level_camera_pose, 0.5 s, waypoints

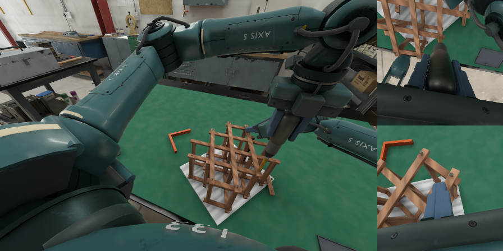R 246 376 420, -37 70 61, 85 0 53, 0. L 218 223 238, 1 100 1, 93 -1 -37, 34. Base. Head 37 40. Camera 563, 0 64 76, 100 0 0
R561594355463570561585500553000 L554556309501600501593499463034 B500500500 E500500

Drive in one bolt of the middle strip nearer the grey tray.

R562596355463571560585500553000 L555557310500600500593500463000
